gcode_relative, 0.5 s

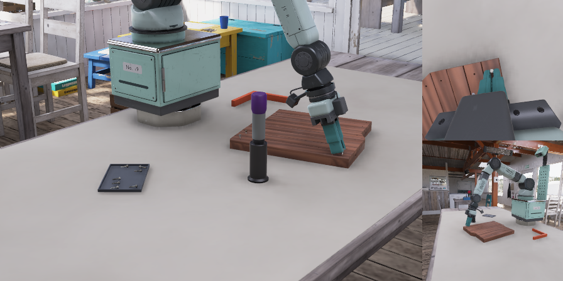R 573 -7 43, 33 8 -94, 20 -98 -1, 6. Camera 1287 -1265 583, -62 70 -34, 75 66 -1

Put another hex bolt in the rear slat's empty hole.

G91 G1 X0.0 Y0.0 Z0.0 A0.0 B0.0 C0.0 S21.1
